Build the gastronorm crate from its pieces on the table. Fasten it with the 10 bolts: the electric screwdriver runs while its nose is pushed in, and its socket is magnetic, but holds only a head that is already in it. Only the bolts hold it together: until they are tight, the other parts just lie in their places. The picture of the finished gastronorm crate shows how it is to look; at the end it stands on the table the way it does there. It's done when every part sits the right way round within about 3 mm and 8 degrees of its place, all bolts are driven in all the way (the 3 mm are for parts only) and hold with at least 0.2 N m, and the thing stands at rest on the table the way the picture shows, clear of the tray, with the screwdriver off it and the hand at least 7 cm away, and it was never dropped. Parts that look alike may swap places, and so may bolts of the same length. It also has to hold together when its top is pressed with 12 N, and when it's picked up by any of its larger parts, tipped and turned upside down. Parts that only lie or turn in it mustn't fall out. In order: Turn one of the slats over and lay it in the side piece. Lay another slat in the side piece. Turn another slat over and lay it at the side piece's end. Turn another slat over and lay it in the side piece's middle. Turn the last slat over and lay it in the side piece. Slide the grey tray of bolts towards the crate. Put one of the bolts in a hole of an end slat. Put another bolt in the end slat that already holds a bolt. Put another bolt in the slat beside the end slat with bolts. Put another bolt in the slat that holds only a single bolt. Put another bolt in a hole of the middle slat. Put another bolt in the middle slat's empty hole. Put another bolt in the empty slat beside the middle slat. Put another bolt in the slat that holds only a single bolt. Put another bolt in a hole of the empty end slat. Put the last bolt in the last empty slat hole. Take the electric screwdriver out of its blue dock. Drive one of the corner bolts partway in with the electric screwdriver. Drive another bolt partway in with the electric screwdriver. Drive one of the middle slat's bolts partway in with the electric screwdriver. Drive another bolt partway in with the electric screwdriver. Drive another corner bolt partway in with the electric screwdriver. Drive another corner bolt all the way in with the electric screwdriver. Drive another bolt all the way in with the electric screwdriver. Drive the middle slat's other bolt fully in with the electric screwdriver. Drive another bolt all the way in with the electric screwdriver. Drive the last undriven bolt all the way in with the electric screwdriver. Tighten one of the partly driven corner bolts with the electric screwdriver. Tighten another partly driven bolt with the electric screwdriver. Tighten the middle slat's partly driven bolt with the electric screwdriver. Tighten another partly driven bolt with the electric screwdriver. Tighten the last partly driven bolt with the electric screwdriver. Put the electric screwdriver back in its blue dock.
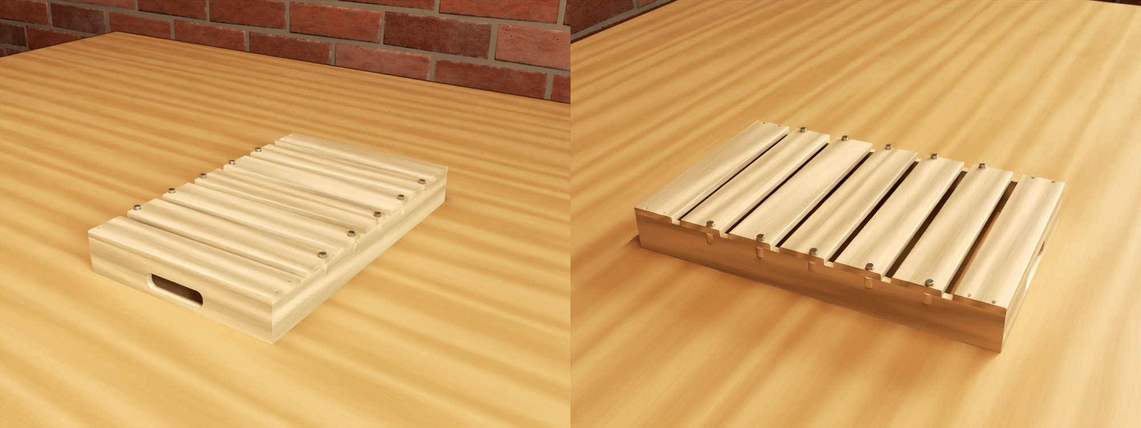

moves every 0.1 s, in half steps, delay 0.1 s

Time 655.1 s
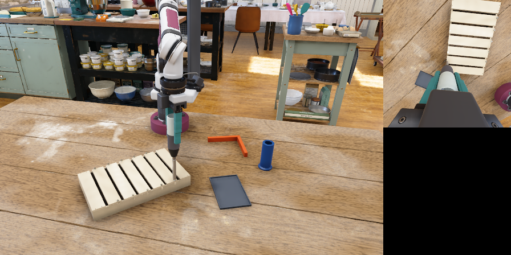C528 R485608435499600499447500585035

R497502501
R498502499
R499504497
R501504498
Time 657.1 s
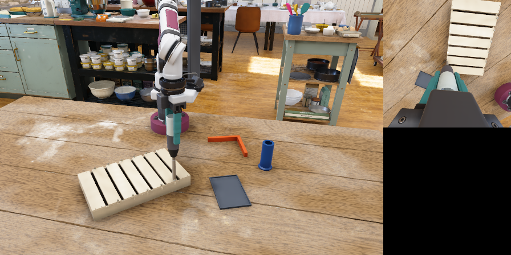C528 R484608435499600500447500585035

R499502502
R498502499
R499502497
hold
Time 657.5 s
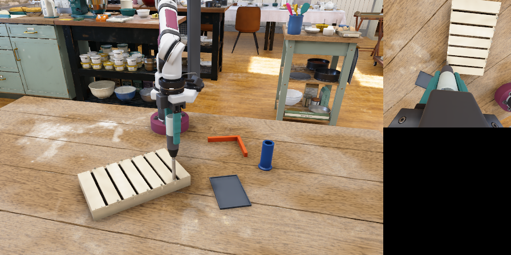C528 R484608435499600500447500585035

R501502496
R503504499
hold
R501506503
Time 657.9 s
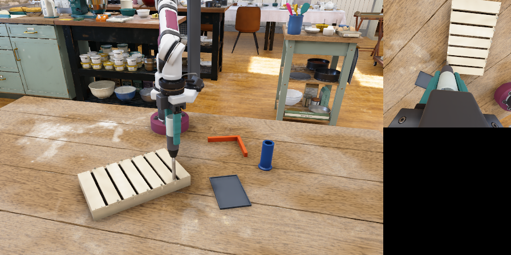C528 R484608434499600500447499585035

R499508502
R500510500
hold
R502506501
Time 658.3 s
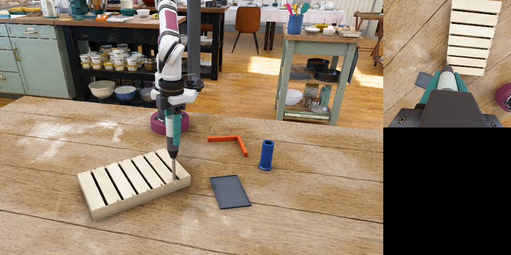C528 R484609434499600500447500585035

hold
hold
R502506501
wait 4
R502504501
R502498501
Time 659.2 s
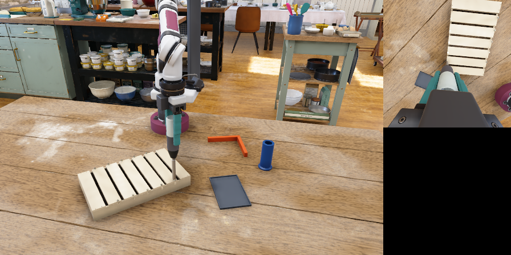C528 R484609435499600500448500585035

R502498501
hold
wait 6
R502500501
R501500503
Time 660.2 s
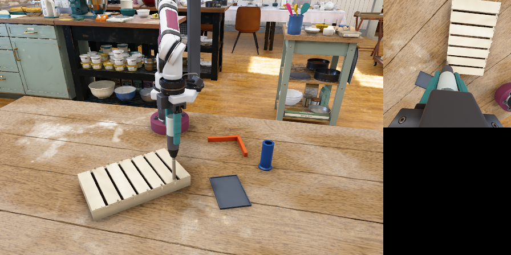C528 R484608435499600500447500585035

R501500503
hold
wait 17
R499500502
R495500502
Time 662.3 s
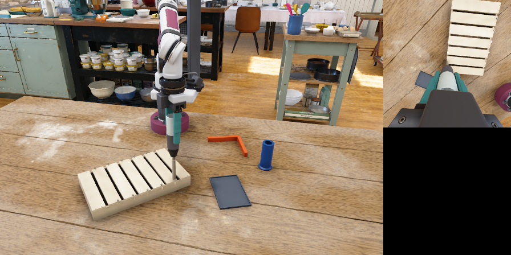C528 R484608435499600499447500585035

R494500500
hold
R497500497
R500500496
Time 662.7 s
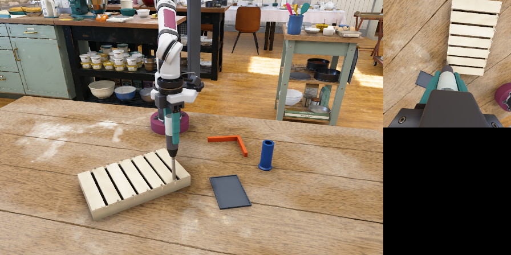C528 R484608435501600500447501585035

R502500494
R504500495
R506500496
R505500498
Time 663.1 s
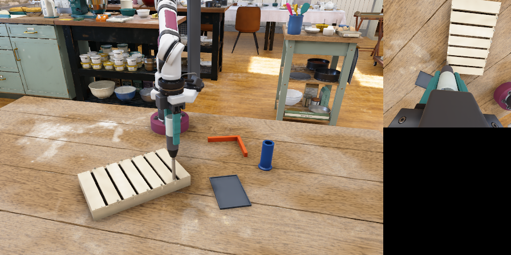C528 R484608434500600501448499585035

R506500500
R505500504
hold
R500500504
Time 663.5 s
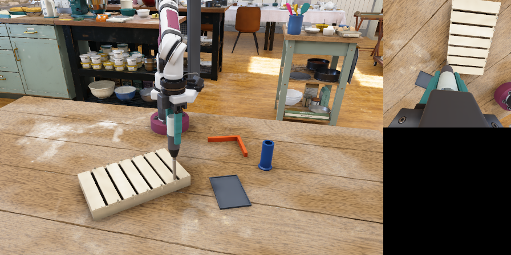C528 R485608434499600500447499585035

R499500504
R497500503
hold
R500502500
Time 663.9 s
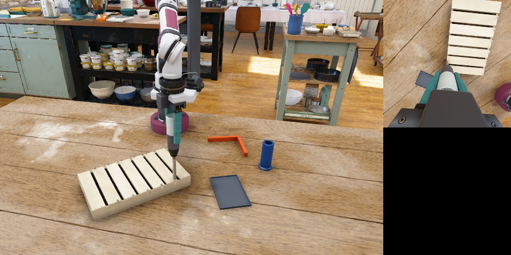C528 R484608435500600499447500585035

R501502498
hold
hold
R500502500
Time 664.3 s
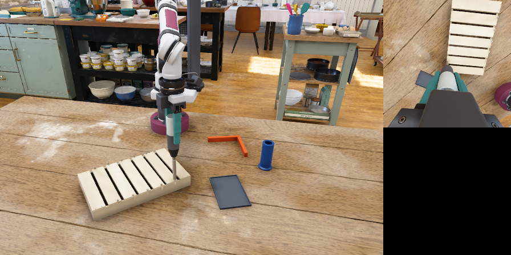C528 R484608434500600500447500585035

hold
hold
hold
hold
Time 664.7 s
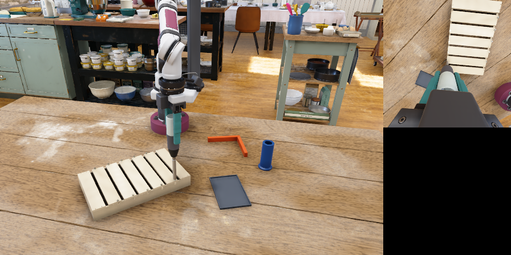C528 R484608434500600500447500585035

hold
hold
hold
hold
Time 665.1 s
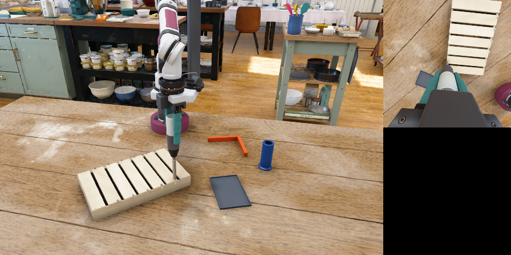C528 R484608434500600500447500585035

hold
hold
hold
hold
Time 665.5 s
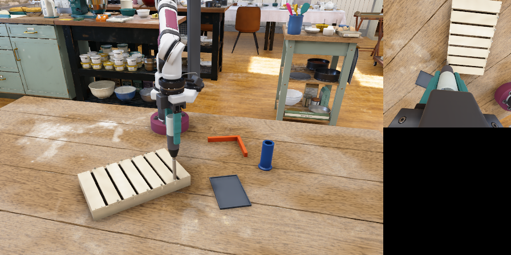C528 R484608434500600500447500585035

hold
hold
hold
R499500497
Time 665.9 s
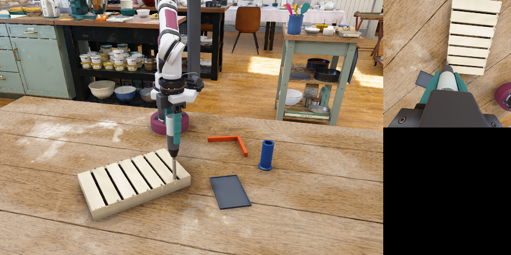C528 R484608434500600500447500585035

R500500496
hold
R503500499
hold
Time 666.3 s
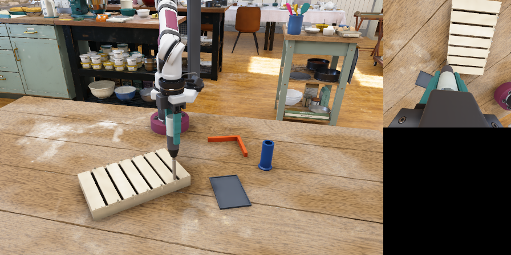C528 R484608434500600501448499585035

R502500501
R501500503
hold
R499500504
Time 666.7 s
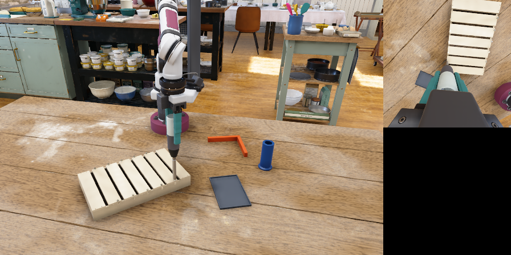C528 R485608434499600500447500585035

R497500503
R495500502
R496500500
R496500499
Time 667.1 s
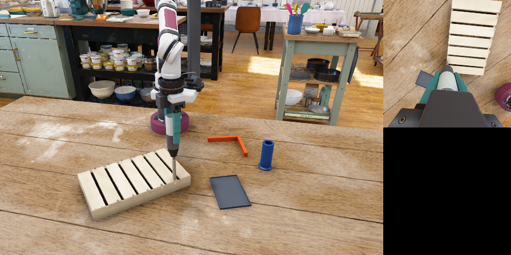C528 R484608435501600499447501585035

R494500498
R495500496
R497500497
R500500500
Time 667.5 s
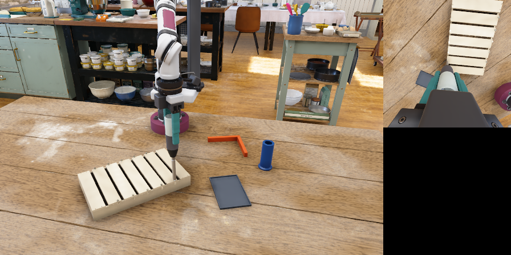C528 R484608434502600501447500585035

R503502503
hold
hold
hold
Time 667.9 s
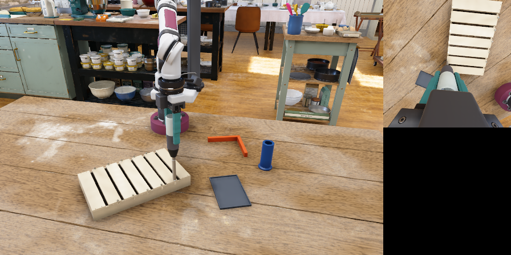C528 R484608434500600500447500585035

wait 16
R501502503
R500500504
R501500503
R503500499
hold
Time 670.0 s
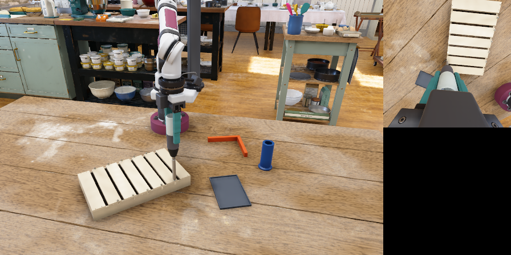C528 R484608435500600499447500585035

R502502501
R499502504
hold
R497498501
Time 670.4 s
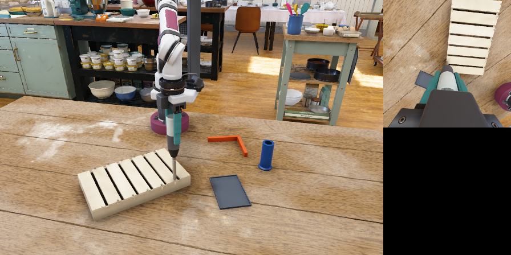C528 R484608435500600500447500585035

R496498499502500501500
R499498497
hold
hold
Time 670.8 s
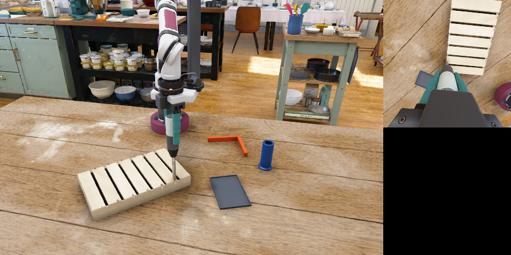C528 R484608435500600500447500585035

R502500501
hold
hold
hold
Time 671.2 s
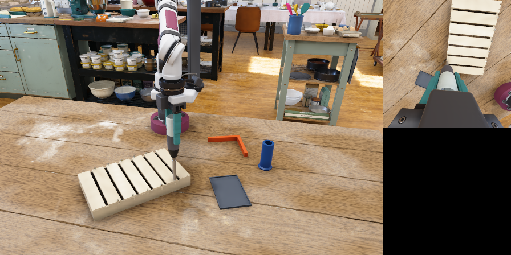C528 R484608435500600500447500585035

hold
hold
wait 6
R503500499
R502500501
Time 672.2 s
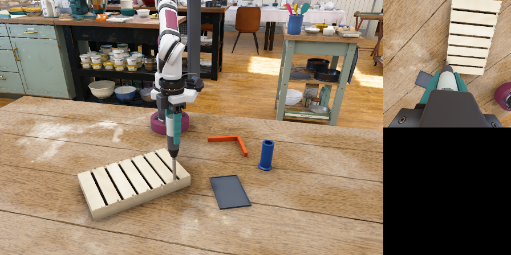C528 R484608435500600500447500585035

R501500503
R499500504
R497500503
R496500500
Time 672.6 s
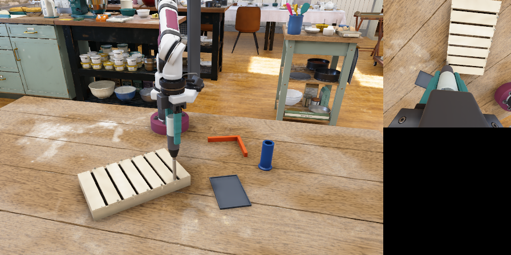C528 R484608435500600500447500585035

R497500497
R498500495
R500500496
R501500496
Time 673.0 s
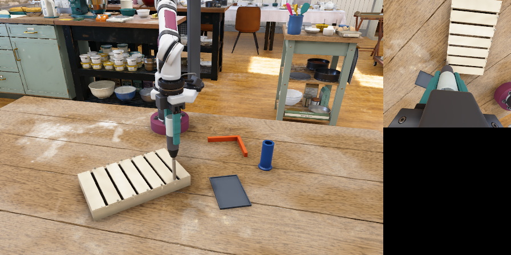C528 R484608435500600501448499585035

R503500497
R503502499
R502504501
R499506502
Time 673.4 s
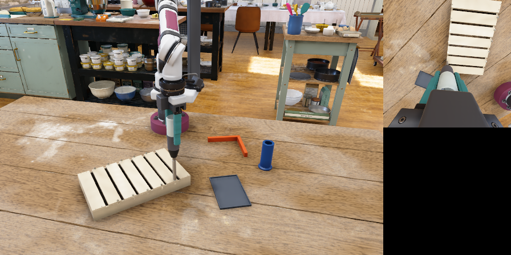C528 R485608434500600501447499585035

R499508502
R499508502
R500508500
hold
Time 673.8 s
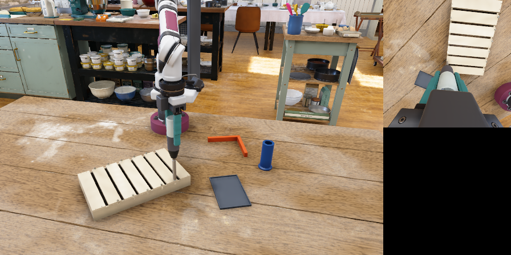C528 R484609435500600501447499585035

hold
hold
hold
hold
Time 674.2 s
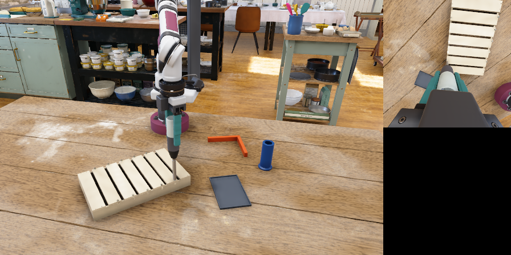C528 R484609435500600501447499585035

hold
hold
hold
R500504500
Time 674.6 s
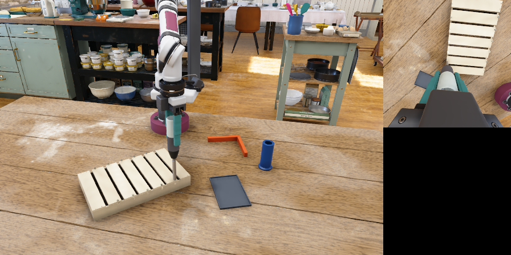C528 R484609435500600501447499585035

R500500500
R500496500
hold
hold
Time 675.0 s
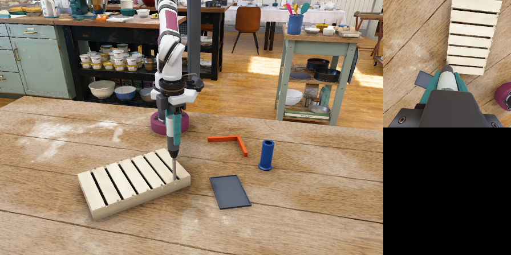C528 R484608435500600501447499585035

R500500500
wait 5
R498506499
R498510499
R500510500
